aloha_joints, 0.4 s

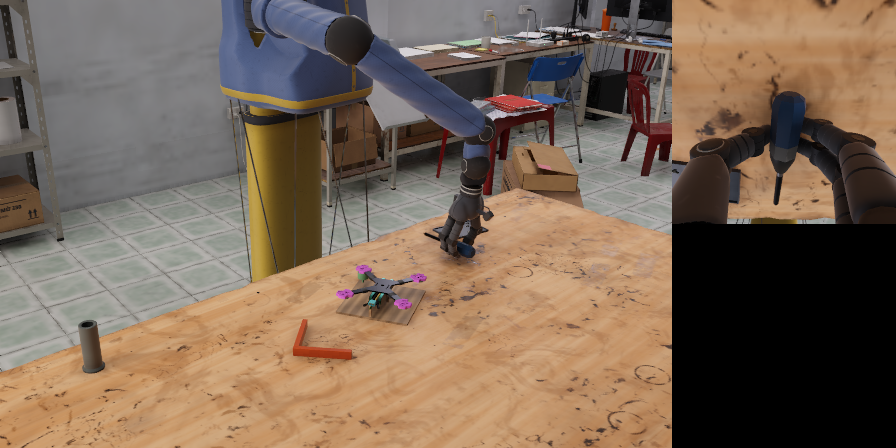R joints 90 20 -126 82 -57 12 -110, 786 -119 32, -15 2 -99, -11 -99 0, 23, tips 0 -23 176, 15 22 177, -15 24 177. Torso joints 807. Base. Camera 1926 -1695 893, -67 64 -38, 69 72 0
[1.579, 0.351, -2.199, 1.440, -0.997, 0.211, -1.928, 0.15, 0.000, -0.023, 0.176, 0.015, 0.022, 0.177, -0.015, 0.024, 0.177, 0.807, 0.000, 0.000, 0.000]

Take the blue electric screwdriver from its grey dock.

[1.571, 0.348, -2.200, 1.433, -0.993, 0.208, -1.929, 0.06, 0.000, 0.000, 0.166, 0.015, 0.010, 0.174, -0.015, 0.004, 0.170, 0.808, 0.000, 0.000, 0.000]
